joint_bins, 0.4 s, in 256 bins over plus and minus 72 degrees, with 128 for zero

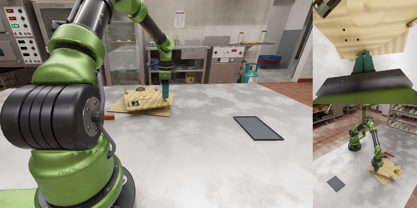R joints 4 45 -27 82 3 68 45, 465 -183 59, 0 -1 -100, 99 -17 0, 6. Camera -174 -122 314, 90 -2 -43, -3 -100 -1

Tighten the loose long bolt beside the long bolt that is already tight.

128 128 128 128 128 129 130 31
